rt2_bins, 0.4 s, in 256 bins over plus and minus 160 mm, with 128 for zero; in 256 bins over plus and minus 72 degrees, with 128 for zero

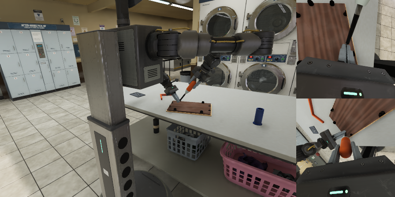R 461 -181 214, 1 58 -81, -17 -80 -57, 34. L 462 -71 77, -1 -66 -75, -100 1 1, 2. Base. Camera -520 -654 492, 70 63 -32, 66 -75 -5

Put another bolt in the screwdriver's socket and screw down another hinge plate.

0 123 126 130 129 128 128 199 128 128 128 128 128 128 254 128 128 128
